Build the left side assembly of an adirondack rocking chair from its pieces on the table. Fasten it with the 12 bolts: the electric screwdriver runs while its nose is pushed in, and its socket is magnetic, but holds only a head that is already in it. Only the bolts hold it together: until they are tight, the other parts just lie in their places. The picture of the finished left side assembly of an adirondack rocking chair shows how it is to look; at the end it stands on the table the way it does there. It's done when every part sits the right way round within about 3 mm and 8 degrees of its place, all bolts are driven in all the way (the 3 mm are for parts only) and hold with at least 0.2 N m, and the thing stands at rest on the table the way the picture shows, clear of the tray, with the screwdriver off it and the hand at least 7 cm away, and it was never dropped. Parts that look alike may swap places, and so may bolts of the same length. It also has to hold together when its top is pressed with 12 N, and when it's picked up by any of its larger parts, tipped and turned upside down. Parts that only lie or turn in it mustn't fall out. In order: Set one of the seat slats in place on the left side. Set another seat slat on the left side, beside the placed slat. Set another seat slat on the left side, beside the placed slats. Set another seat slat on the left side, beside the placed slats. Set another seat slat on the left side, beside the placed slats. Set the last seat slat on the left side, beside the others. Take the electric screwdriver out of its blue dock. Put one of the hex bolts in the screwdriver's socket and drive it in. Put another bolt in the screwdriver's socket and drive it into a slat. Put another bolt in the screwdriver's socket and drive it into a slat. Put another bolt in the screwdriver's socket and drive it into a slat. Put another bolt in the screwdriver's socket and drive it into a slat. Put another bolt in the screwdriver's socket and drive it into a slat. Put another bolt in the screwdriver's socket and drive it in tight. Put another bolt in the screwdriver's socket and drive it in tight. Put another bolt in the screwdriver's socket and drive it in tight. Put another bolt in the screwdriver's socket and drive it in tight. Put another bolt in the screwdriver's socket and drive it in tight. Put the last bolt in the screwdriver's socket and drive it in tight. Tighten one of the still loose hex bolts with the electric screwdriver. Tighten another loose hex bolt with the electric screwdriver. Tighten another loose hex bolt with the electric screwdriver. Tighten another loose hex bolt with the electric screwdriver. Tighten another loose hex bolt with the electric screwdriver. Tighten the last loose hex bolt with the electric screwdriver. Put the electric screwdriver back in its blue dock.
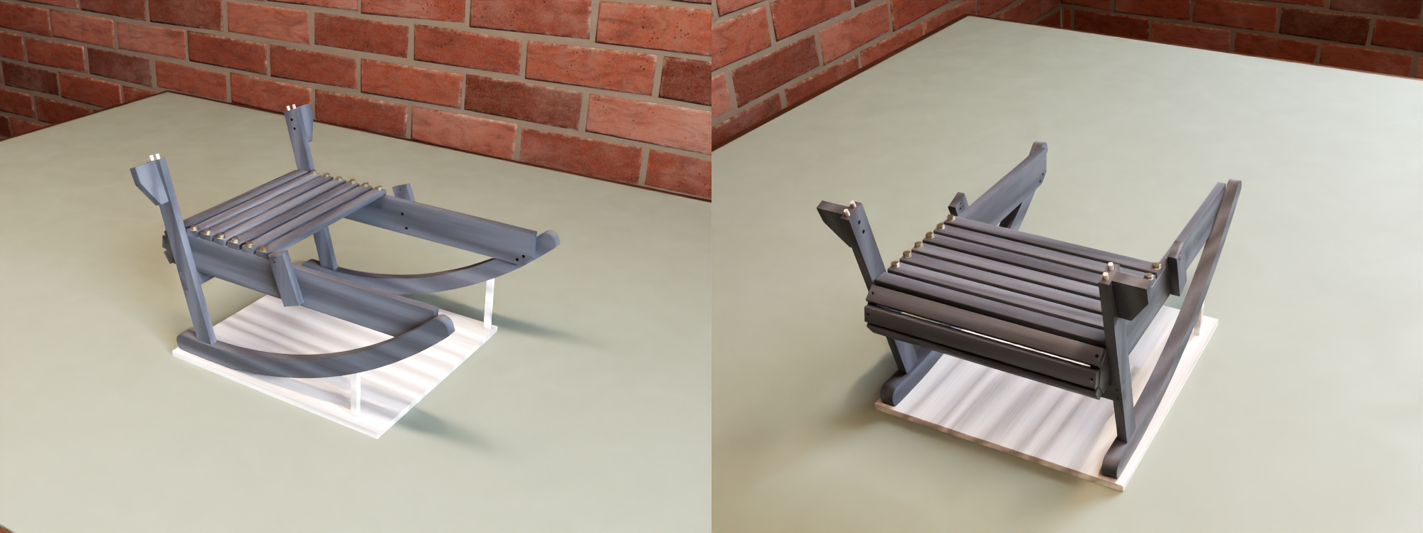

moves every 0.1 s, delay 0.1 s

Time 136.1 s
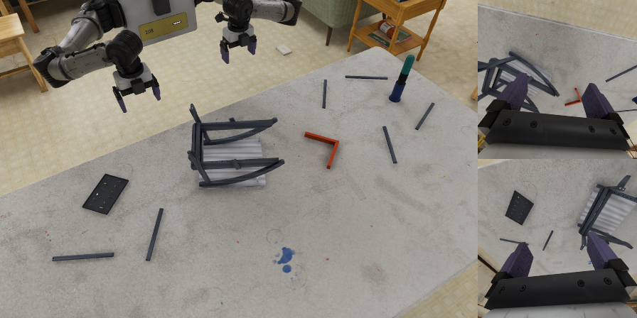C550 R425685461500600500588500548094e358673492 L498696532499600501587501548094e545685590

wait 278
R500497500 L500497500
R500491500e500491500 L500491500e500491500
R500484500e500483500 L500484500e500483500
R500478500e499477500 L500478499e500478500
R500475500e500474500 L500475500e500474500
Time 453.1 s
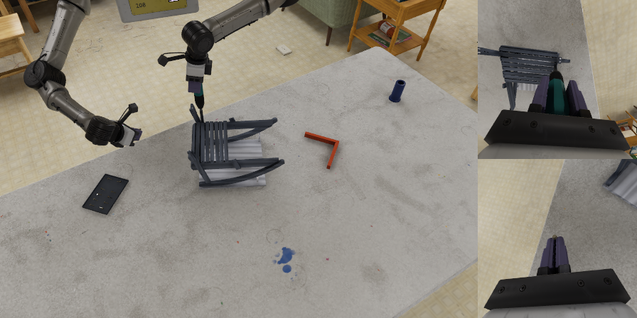C550 R409740481538570560583503444002e334699510 L463694488483598501502499600030e534636538

R505498500501495497500
hold
R500500500
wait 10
L500502500
L500504500
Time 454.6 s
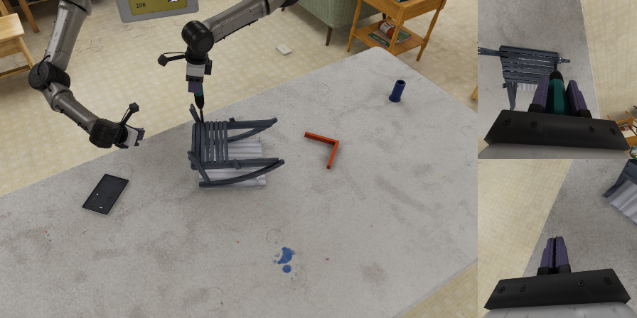C550 R411739481538568562585501448002e336700509 L463694488483599501502499600030e534636538

L500506501
L500505501
L500504500
L500504500
hold
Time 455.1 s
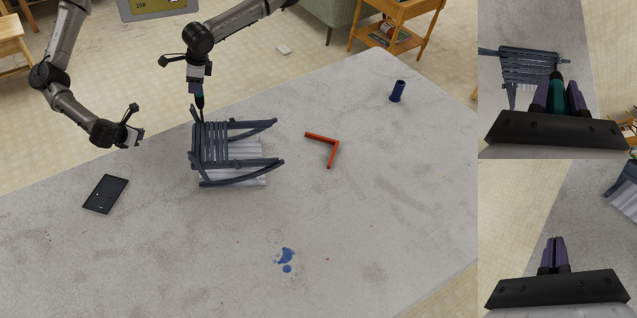C550 R411739481538569562585501448002e336700509 L463695488483598501502499600030e534637538

hold
L500504501
hold
hold
hold
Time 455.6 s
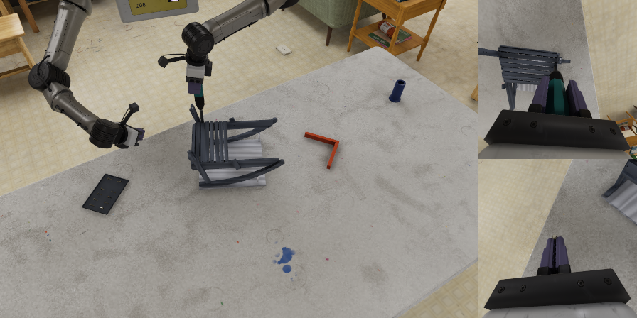C550 R411739481538568562585501448002e336700509 L463695488483599501502499600030e534637538

hold
hold
L500503501
L500500501
L500498501
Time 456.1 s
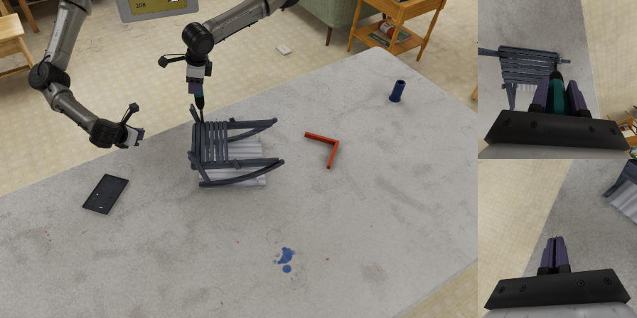C550 R411739481538568562585501448002e336700509 L463695488483599501502499600030e534637538

L500499501
hold
hold
hold
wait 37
L500500501500500500500
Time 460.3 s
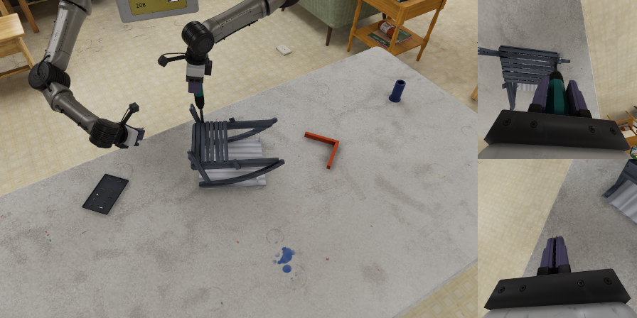C550 R411739481538568562585501448002e336700509 L463695488483599501502499600030e534636538

L501500503499500501500
L503500505497500502500
L504500508495500503500
L505501511493500504500
L505501512492500504500
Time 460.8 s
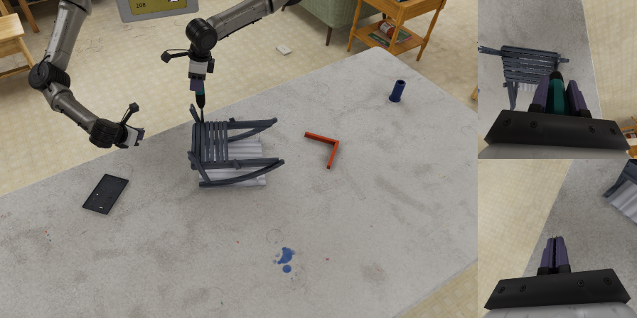C550 R411739481538568562585501448002e336700509 L464695491480598494502506600030e538637541

L505502512492500503500
L505502511492500503500
L505502511492500504500
L506503511492500504500
L505503511492500504500
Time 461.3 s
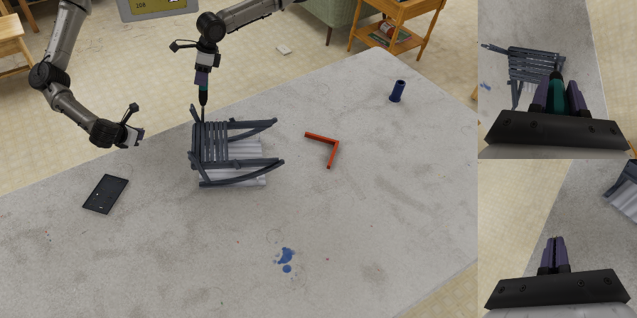C550 R411739481538568562585501448002e336700509 L467696498471593476500525597030e549639551

L505504511492500503500
L505504511492500503500
L506505510492500504500
L506505510492500504500e512507516
Re499498500 L504505508493500503500
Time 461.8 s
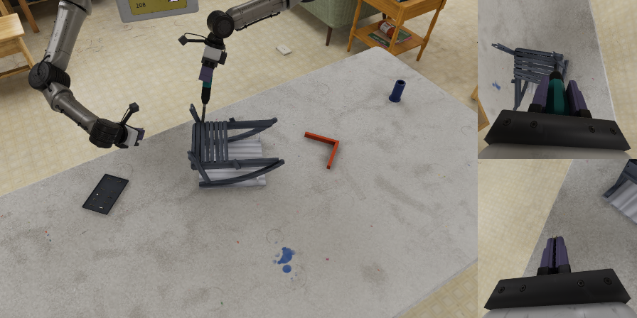C550 R411739481538568563585501448002e336699510 L470698504464585462498540591030e557644561

L503504506495500502500e507507510
Re498504499 L502501505496500501500
R500498499499500499500 L501499502e502499503
L500498501
L499495503
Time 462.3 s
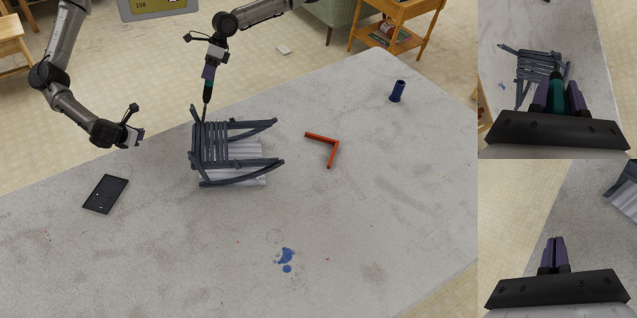C550 R411739481538569562585500448002e336699510 L471699507462582457497546589030e559647564

L495494506
L491492509
L490493510
L491494508
L494496505499500501500
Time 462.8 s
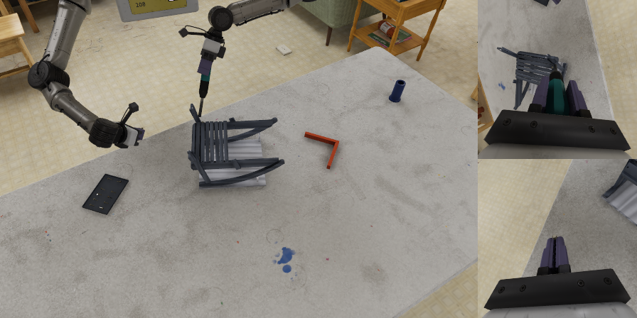C550 R411739481538569562585500448002e336699510 L467696511463582457497545589030e558645563

hold
L500499501
hold
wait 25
L500497500
L500494500
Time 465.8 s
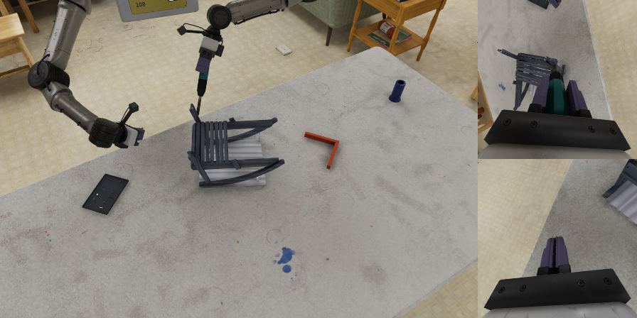C550 R411739481538569562585500448002e336699510 L466695512462582456496546589030e558645563

L500488500
L500480499e499485501
Re500501499 L500471499
L500463500
L501460501e500476507
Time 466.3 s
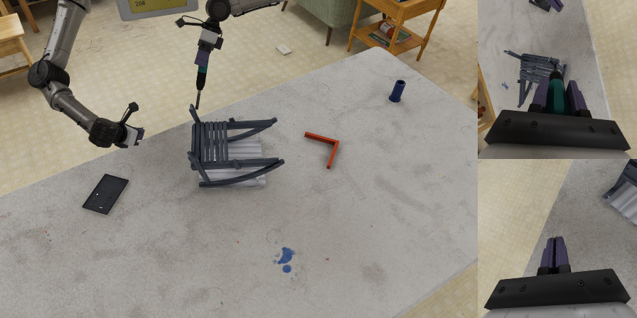C550 R411739481538569562585500448002e336699509 L466685512463582456497546589030e558638564

L502457500
L502462499
L501469499
L500477500
R500500500 L499485500
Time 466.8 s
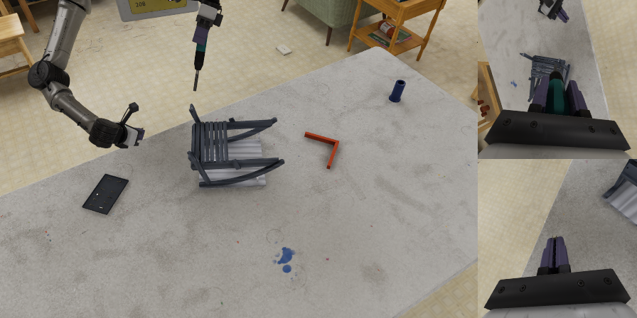C550 R411739481538569562585500448002e336699510 L467665512462582456497546589030e558627567

L500491499
hold
hold
L500499500
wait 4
L497499499500501499500
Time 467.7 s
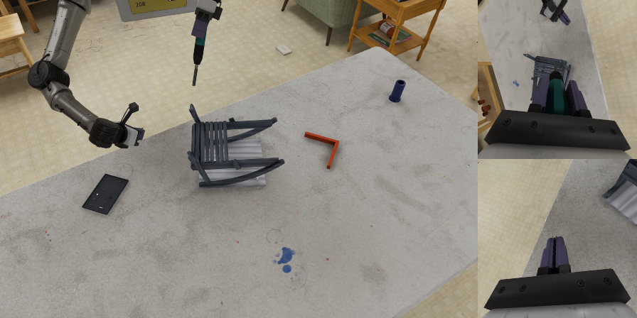C550 R411739481538569562585500448002e336699510 L467662512462582456497546589030e558626567

L492499495500504498500
L485498491500507497500
L477498489500509496500e481501473
L470498488500511494500e475505466
L464499487500514493500e470506462
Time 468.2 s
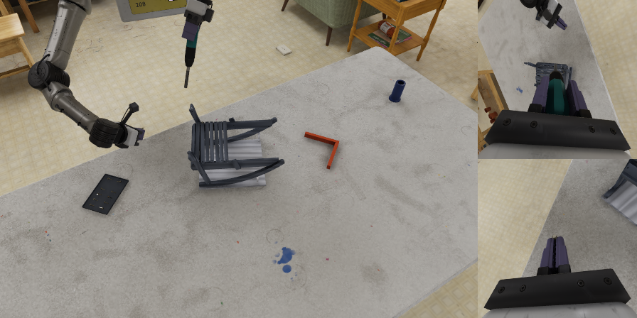C550 R411739481538569562585500448002e336699509 L457662507463585462513545589030e550627555

L460498489499515493500e465506460
L457498491498516493500e462507461
L456499494498516493500e460508464
L457499498498515494500e460508469
L461498500498513495500e462508474
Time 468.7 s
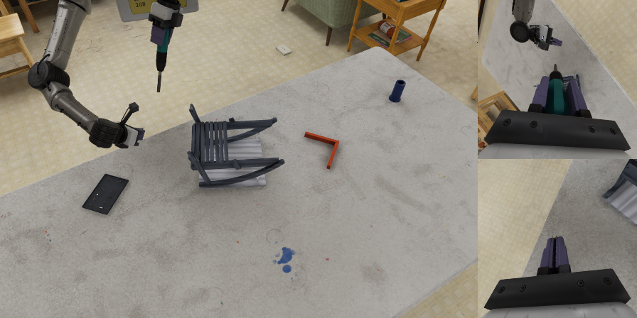C550 R411739481538569562585500448002e336699510 L433662503465589472544543579030e529630535

L467498501498511495500e467507480
L475498502498509496500
L484498502499506498500e484503492
L493498501
hold
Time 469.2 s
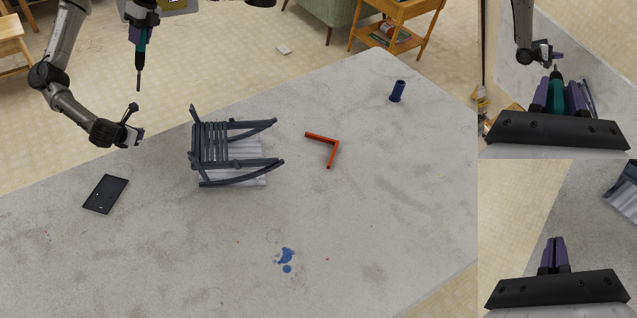C550 R411739481538569562585500448002e336700509 L421661504466591475557541571030e517633528

hold
hold
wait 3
L500501499
L500504499
L500509500
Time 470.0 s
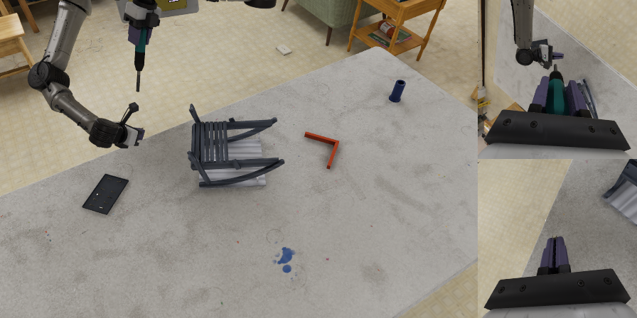C550 R411739481538569562585500448002e336699509 L422662504466591475557541571030e517634528

L501517500
L501524499
L500529499
L500534500
L499537499500501500500
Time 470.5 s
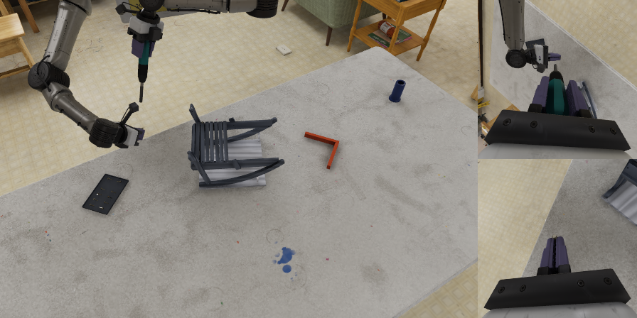C550 R411739481538569562585500448002e336699509 L422677504466591475557541571030e518642527

L498536497
L497530496
L498523496
L499515497
L499508498
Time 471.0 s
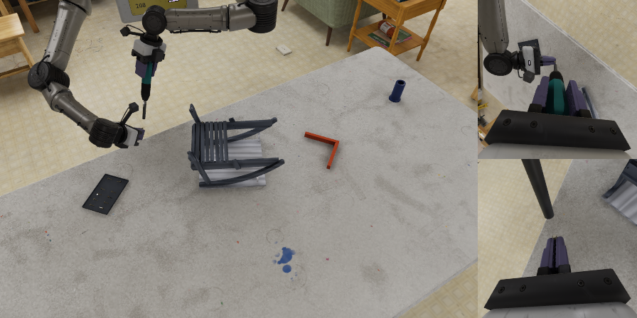C550 R411739481538569562585500448002e336699509 L420692502466591475557541571030e517652527

hold
L500500500
hold
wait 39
L499500499
L498503497
